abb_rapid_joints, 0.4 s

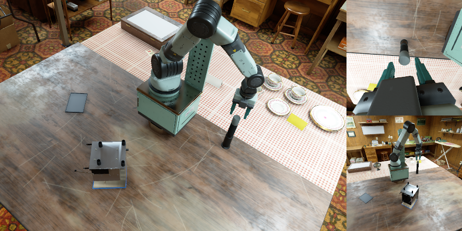R joints -63 25 47 124 -27 42 113, -77 341 259, 0 0 -100, 26 -97 0, 54. Camera 862 542 1198, -58 -33 -75, -59 80 10
MoveAbsJ [-62.8,24.8,46.6,123.9,-27.3,41.8,112.7], vmax, fine, tool0;
g_MoveTo 54.2;

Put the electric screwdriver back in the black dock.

Stop;
